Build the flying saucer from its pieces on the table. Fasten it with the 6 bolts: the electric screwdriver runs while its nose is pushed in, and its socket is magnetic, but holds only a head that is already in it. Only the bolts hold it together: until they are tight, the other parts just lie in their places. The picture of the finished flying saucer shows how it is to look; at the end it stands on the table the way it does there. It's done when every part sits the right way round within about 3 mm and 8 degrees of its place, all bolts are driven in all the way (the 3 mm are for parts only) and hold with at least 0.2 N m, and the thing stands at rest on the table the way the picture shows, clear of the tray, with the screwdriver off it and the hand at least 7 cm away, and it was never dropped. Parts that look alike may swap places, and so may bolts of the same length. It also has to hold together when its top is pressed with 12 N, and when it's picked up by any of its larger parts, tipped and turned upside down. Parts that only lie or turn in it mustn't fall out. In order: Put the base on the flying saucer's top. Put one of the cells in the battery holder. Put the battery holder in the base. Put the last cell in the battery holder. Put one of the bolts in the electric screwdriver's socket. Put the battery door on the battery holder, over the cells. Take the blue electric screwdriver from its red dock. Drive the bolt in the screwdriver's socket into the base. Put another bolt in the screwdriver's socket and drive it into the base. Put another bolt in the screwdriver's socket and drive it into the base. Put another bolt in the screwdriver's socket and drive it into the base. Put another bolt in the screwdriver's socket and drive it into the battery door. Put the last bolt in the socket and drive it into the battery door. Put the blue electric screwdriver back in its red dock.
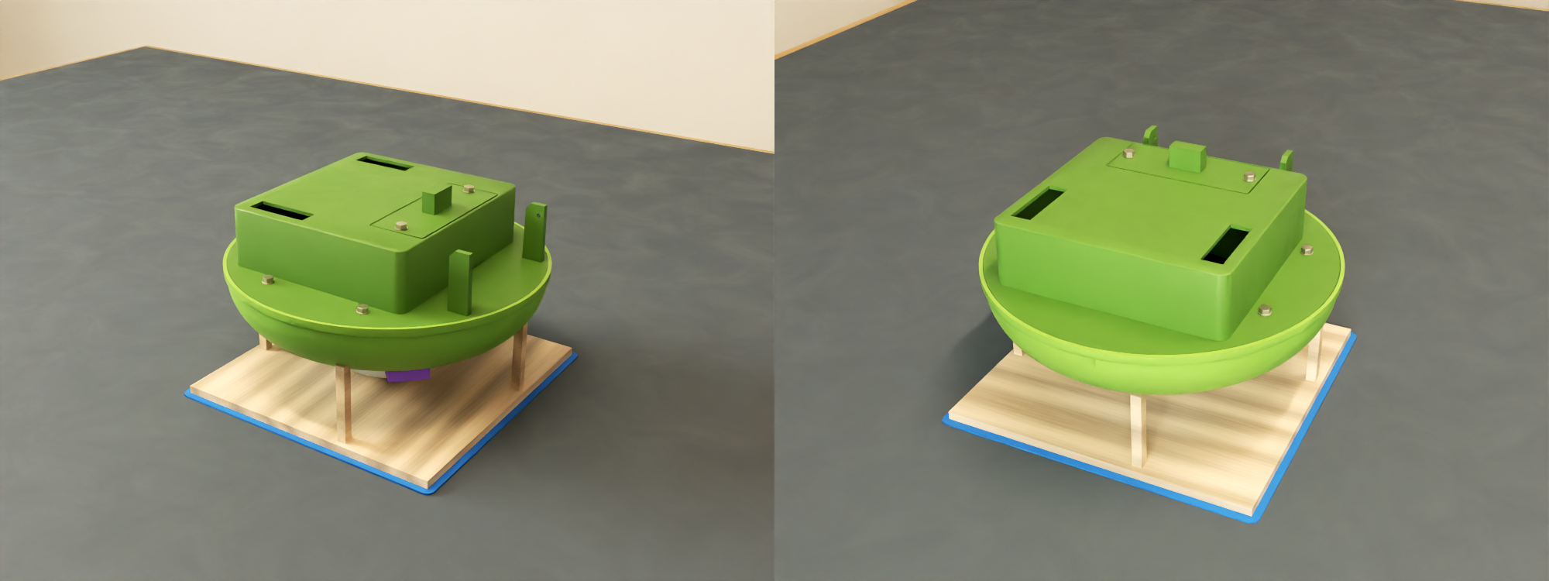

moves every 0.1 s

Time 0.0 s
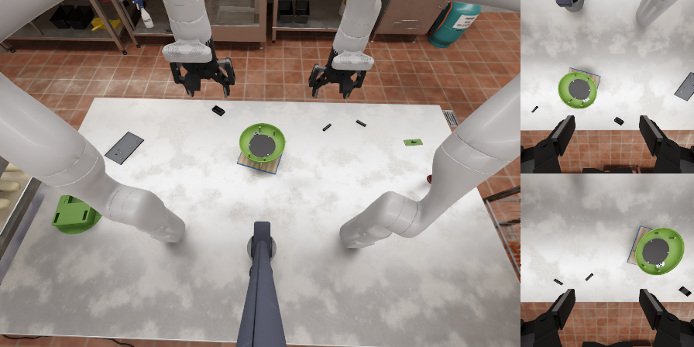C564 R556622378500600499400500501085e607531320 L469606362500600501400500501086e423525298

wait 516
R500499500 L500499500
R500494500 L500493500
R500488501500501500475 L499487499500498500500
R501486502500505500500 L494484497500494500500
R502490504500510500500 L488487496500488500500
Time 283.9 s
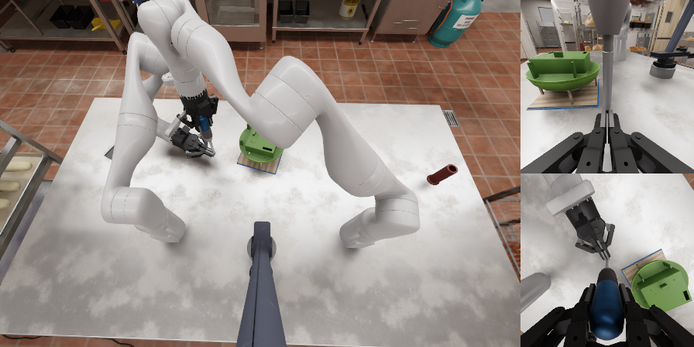C564 R457641364498600500574501567034e513559308 L454686365590526465465499406002e424600392

R501499500
R500500501499498500500
R499500500500493499500
R499500499500493499500
hold
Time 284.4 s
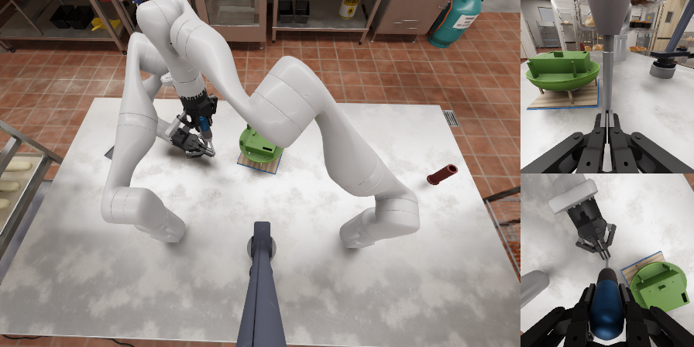C564 R457641364498600500570501571034e512559308 L454686365590526465465499406002e424600392

R501499500500502500500 L500500500
R501499500499504500500
R500500500
hold
hold
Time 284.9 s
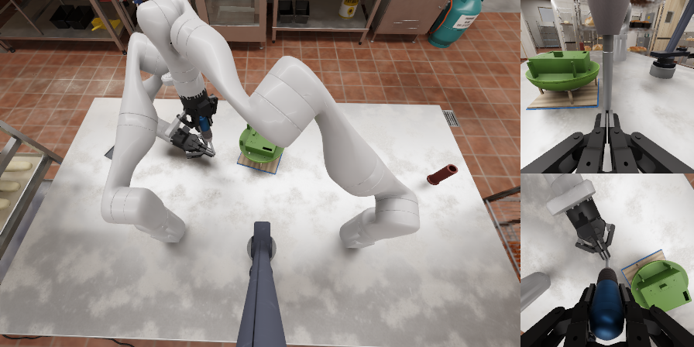C564 R457641364498600500573501569034e512559309 L454686365590526465465499406002e424600392

hold
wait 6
L500500500500500500505
hold
hold
hold
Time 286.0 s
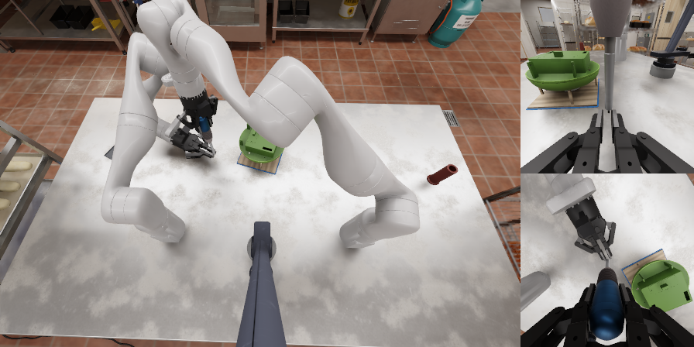C564 R457641364499600499572502569034e512560309 L454686365590526465465499406011e424600392

hold
hold
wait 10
R500498500 L499500501
R500493500 L494498502
R501486500501500500500 L487496504501500500503
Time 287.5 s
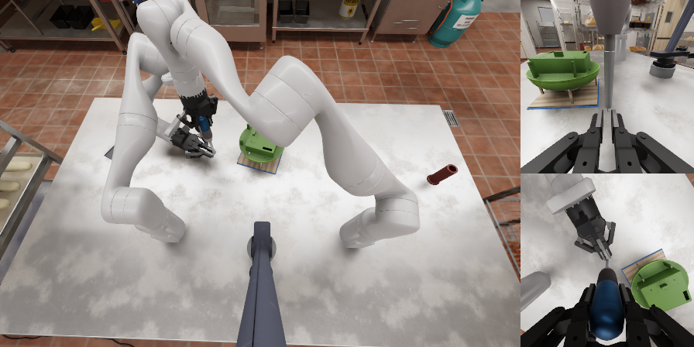C564 R457640364499600499573502569034e512559309 L453686366590526465464499407011e424600392

R505478500 L479494507503501500503
R511474499500499501500 L473494509507503500503
R523475498500497501500 L470495508515506500496
R533478497500495500500 L468497505523509500500
R537479495500494500500e525475486 L468500503529511500500e471466484
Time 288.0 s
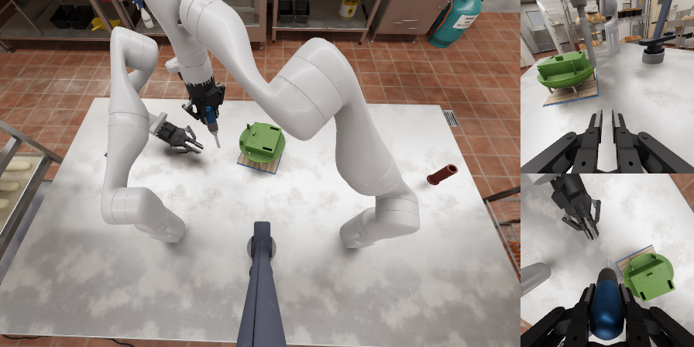C564 R466629364498600500570502572034e521551306 L439683369587533465457518411014e415594390

R539480494500494499500 L468501502532513500505e457456475
R540483494500494499500 L467501502534515501500e453453469
R541487494500493499500 L467501502534516501500e455456464
R542490494499493500500 L467501502532518502500e458461463
R542493494499494500500 L467501502531520502500e461466461
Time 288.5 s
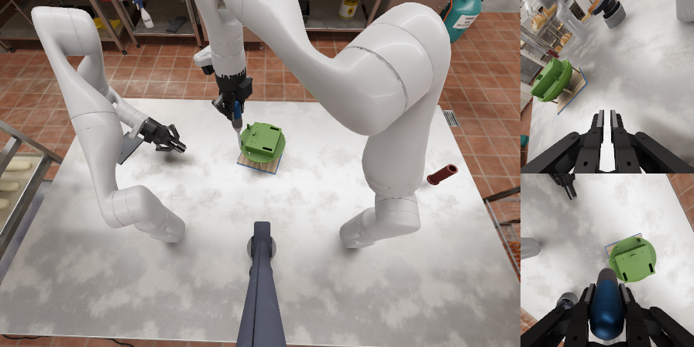C564 R487621361498600500560502580034e537539299 L422684370578554468438561451009e391572374

R544497495500494499500 L467500503531521502500e463470459
R543502494500494499500 L466500502530521503500e466474459
R535507495500495500500 L467499502528522503500e473478462
R523511497500497500500 L468500501526523503500e475483465
R512518498 L469500502524524503500e483485470
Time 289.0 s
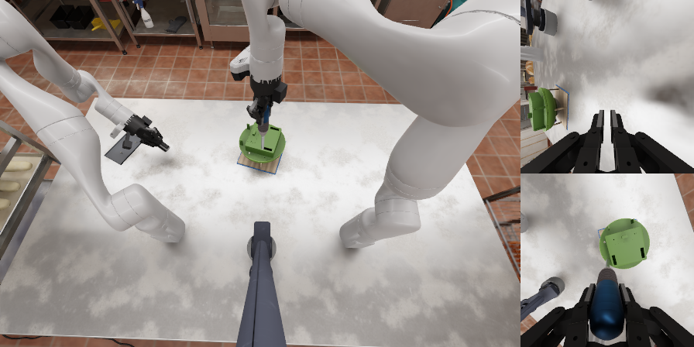C564 R506624359497600499553502585034e552531296 L405684370564572474429569514009e374560353

R505523499 L470500502523525504500
R501521500 L470500502522525504500
R500516500 L470501500521525504500
R500509500 L470501500520526505500
L470500501519528506500e498488480
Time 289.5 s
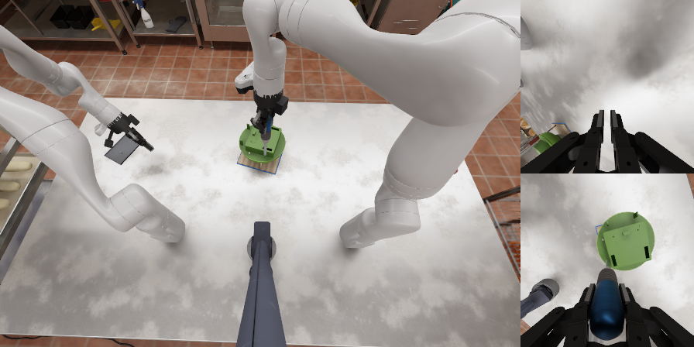C564 R507634358498600499553502585034e551532296 L389684370547586480445547569009e371554342

L469499501518529506500
R500499500 L469500501517529506500
L471500500516529507500
L469500500514530507500
L468499501513531508500
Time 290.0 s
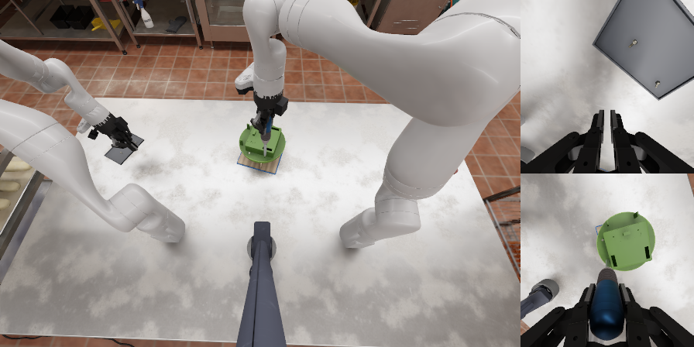C564 R507634358498600499553502585034e551532296 L372684370528595487489517598009e370549333

L468500501512532509500e498494484
L469500502511533510500
L470504501509531509500
L474507501508527508500
L482513501505519506500
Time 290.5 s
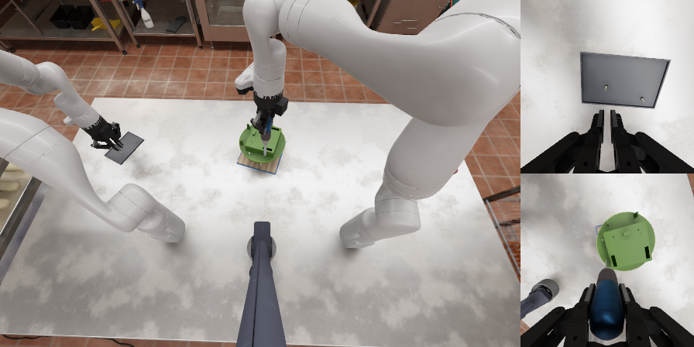C564 R507634358498600499553501585034e551532296 L356686371507600495543501590009e368547326

L491519501503511504500
L496519500
L498516498501501501500
hold
L500503500
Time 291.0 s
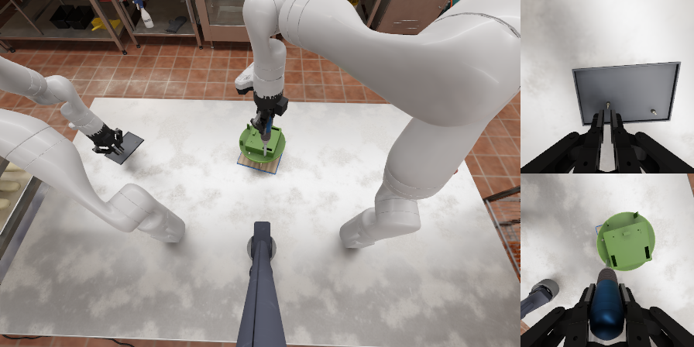C564 R507634358498600500553501585034e551532296 L353694370503600498552500585009e365550328

hold
L500500500
hold
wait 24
L500501500500501500500
R499501500 L500504500500505500500
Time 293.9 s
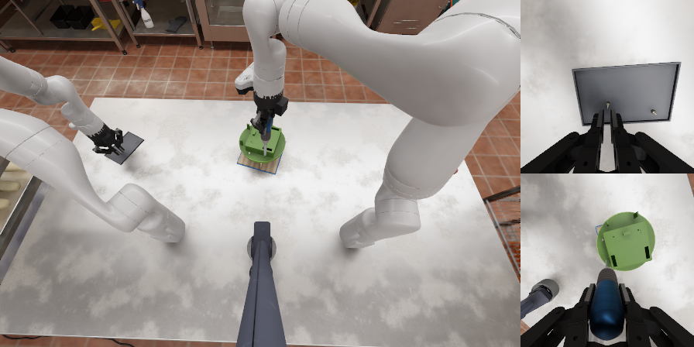C564 R507634358498600499553501585034e551532296 L353694371503600498552500585009e365550329

R499504500 L501507500500507499500
R500505500 L501507500500506499500
R501503500 L500505500500503500500
R500501500 L500504500
R500501500 L500504500
